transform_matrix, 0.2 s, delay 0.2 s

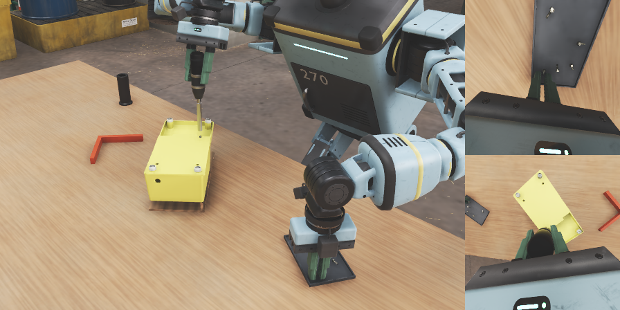R 509 -109 273, 33 11 -94, 31 -95 0, 32. L 591 326 17, -1 0 -100, -79 61 1, 9. Base. Camera 1160 668 656, -61 -61 -51, -71 70 0
right matrix: 0.893 0.309 0.327 0.509 0.290 -0.951 0.108 -0.109 0.344 -0.002 -0.939 0.273; gripper: 0.032
left matrix: -0.609 -0.793 -0.008 0.591 -0.793 0.609 -0.002 0.326 0.006 0.005 -1.000 0.017; gripper: 0.009
base: 0.000 0.000 0.000

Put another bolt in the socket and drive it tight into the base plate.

right matrix: 0.893 0.311 0.326 0.508 0.291 -0.950 0.109 -0.109 0.343 -0.002 -0.939 0.274; gripper: 0.000
left matrix: -0.607 -0.795 -0.007 0.591 -0.795 0.607 -0.002 0.326 0.006 0.004 -1.000 0.014
